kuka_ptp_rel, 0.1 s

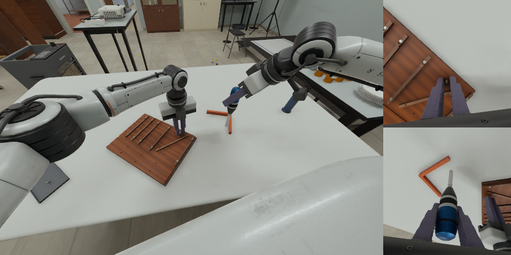R joints 98 83 -88 129 -98 68 -151, 461 -299 185, 51 18 -84, -33 94 0, 37. L joints 85 -12 -95 52 88 -85 -114, 496 -100 36, 0 1 -100, 3 -100 -1, 14. Torso joints 287. Base. Head -20 50. Camera 142 -26 492, 60 -22 -77, -34 -94 0

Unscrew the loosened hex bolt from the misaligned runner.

R: PTP_REL {A1 0.22, A2 -0.09, A3 0.13, A4 -0.14, A5 0.29, A6 0.25, A7 -0.09}
R: GRIP(27.4)
L: PTP_REL {A1 0.04, A2 0.18, A3 0.59, A4 0.39, A5 -0.40, A6 -0.42, A7 -11.84}
SET_torso({t1 -2.0})
